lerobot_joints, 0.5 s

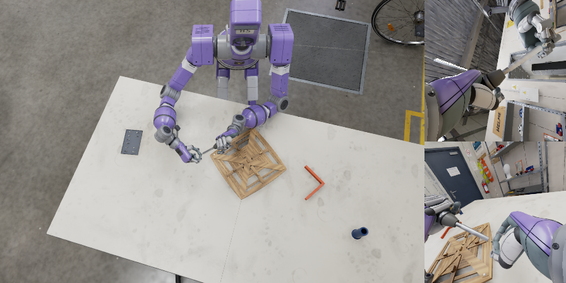R joints 55 37 -4 89 88 -71 13, 558 -201 115, -14 81 -57, 99 17 0, 0, tips 18 40 106, 19 53 107, 6 45 63, -10 43 56. L joints 58 7 -51 101 -78 -29 39, 600 -86 226, 100 7 1, -4 72 -69, 0, tips 35 -63 103, 20 -36 69, 6 -35 68, -9 -33 63. Torso joints 354. Base. Camera 1170 -88 1689, -40 -4 -92, -1 100 -3
{"right_j1.pos": 54.9, "right_j2.pos": 36.8, "right_j3.pos": -3.5, "right_j4.pos": 88.8, "right_j5.pos": 88.0, "right_j6.pos": -71.2, "right_j7.pos": 12.7, "right_grip.pos": 0, "right_thumb_x.pos": 17.5, "right_thumb_y.pos": 40.5, "right_thumb_z.pos": 105.6, "right_index_x.pos": 19.0, "right_index_y.pos": 53.2, "right_index_z.pos": 107.3, "right_middle_x.pos": 6.4, "right_middle_y.pos": 45.2, "right_middle_z.pos": 63.1, "right_ring_x.pos": -10.0, "right_ring_y.pos": 42.8, "right_ring_z.pos": 55.8, "left_j1.pos": 58.2, "left_j2.pos": 7.5, "left_j3.pos": -50.7, "left_j4.pos": 100.7, "left_j5.pos": -77.6, "left_j6.pos": -29.0, "left_j7.pos": 38.6, "left_grip.pos": 0, "left_thumb_x.pos": 35.4, "left_thumb_y.pos": -63.1, "left_thumb_z.pos": 102.8, "left_index_x.pos": 19.7, "left_index_y.pos": -36.5, "left_index_z.pos": 68.8, "left_middle_x.pos": 5.6, "left_middle_y.pos": -35.3, "left_middle_z.pos": 68.2, "left_ring_x.pos": -9.0, "left_ring_y.pos": -32.5, "left_ring_z.pos": 63.2, "t1.pos": 353.8, "forward.pos": 0.0, "left.pos": 0.0, "turn_left.pos": 0.0}

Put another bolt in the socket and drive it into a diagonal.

{"right_j1.pos": 55.3, "right_j2.pos": 36.6, "right_j3.pos": -4.1, "right_j4.pos": 90.1, "right_j5.pos": 87.3, "right_j6.pos": -71.0, "right_j7.pos": 14.4, "right_grip.pos": 0, "right_thumb_x.pos": 18.5, "right_thumb_y.pos": 43.5, "right_thumb_z.pos": 104.6, "right_index_x.pos": 20.0, "right_index_y.pos": 49.2, "right_index_z.pos": 105.3, "right_middle_x.pos": 6.4, "right_middle_y.pos": 44.5, "right_middle_z.pos": 63.3, "right_ring_x.pos": -10.0, "right_ring_y.pos": 42.8, "right_ring_z.pos": 57.2, "left_j1.pos": 58.2, "left_j2.pos": 7.4, "left_j3.pos": -50.6, "left_j4.pos": 100.8, "left_j5.pos": -76.9, "left_j6.pos": -29.1, "left_j7.pos": 38.1, "left_grip.pos": 0, "left_thumb_x.pos": 34.0, "left_thumb_y.pos": -64.3, "left_thumb_z.pos": 102.3, "left_index_x.pos": 21.1, "left_index_y.pos": -46.5, "left_index_z.pos": 56.9, "left_middle_x.pos": 5.5, "left_middle_y.pos": -44.5, "left_middle_z.pos": 59.4, "left_ring_x.pos": -10.2, "left_ring_y.pos": -40.3, "left_ring_z.pos": 52.8, "t1.pos": 353.8, "forward.pos": 0.1, "left.pos": 0.1, "turn_left.pos": 0.0}
